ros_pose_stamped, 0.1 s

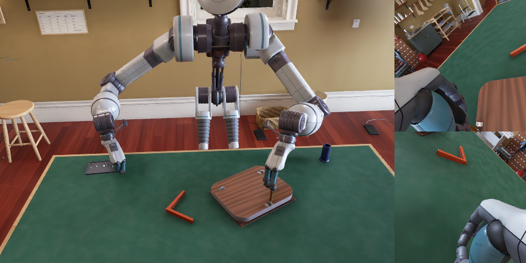R 524 -522 787, -15 -10 -98, 89 41 -17, 0, tips 24 47 133, 27 68 135, 9 56 79. L 791 156 914, 0 1 -100, -88 48 0, 22, tips 24 -37 153, 34 -79 154, 8 -80 154. Base. Camera 1793 -144 1795, -85 0 -53, 2 100 -3
right_pose: {position: {x: 0.5236, y: -0.5224, z: 0.7874}, orientation: {x: -0.535, y: -0.840, z: 0.081, w: 0.036}}
right_gripper: {position: 0.0000}
right_thumb: {thumb_x: 0.0242, thumb_y: 0.0473, thumb_z: 0.1325}
right_index: {index_x: 0.0275, index_y: 0.0675, index_z: 0.1353}
right_middle: {middle_x: 0.0090, middle_y: 0.0560, middle_z: 0.0785}
left_pose: {position: {x: 0.7908, y: 0.1557, z: 0.9140}, orientation: {x: -0.511, y: 0.860, z: 0.002, w: 0.002}}
left_gripper: {position: 0.0217}
left_thumb: {thumb_x: 0.0242, thumb_y: -0.0371, thumb_z: 0.1529}
left_index: {index_x: 0.0339, index_y: -0.0788, index_z: 0.1544}
left_middle: {middle_x: 0.0082, middle_y: -0.0796, middle_z: 0.1542}
base: {forward: 0.0000, left: 0.0000, turn_left: 0.000}

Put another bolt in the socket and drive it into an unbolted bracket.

right_pose: {position: {x: 0.5309, y: -0.5112, z: 0.7834}, orientation: {x: -0.604, y: -0.795, z: 0.053, w: 0.023}}
right_thumb: {thumb_x: 0.0242, thumb_y: 0.0510, thumb_z: 0.1312}
right_index: {index_x: 0.0280, index_y: 0.0634, index_z: 0.1330}
right_middle: {middle_x: 0.0090, middle_y: 0.0553, middle_z: 0.0785}
left_pose: {position: {x: 0.7907, y: 0.1556, z: 0.9121}, orientation: {x: -0.511, y: 0.860, z: 0.000, w: 0.001}}
left_gripper: {position: 0.0069}
left_thumb: {thumb_x: 0.0247, thumb_y: -0.0631, thumb_z: 0.1439}
left_index: {index_x: 0.0316, index_y: -0.0659, index_z: 0.1504}
left_middle: {middle_x: 0.0082, middle_y: -0.0666, middle_z: 0.1486}
base: {forward: 0.0000, left: 0.0001, turn_left: 0.000}
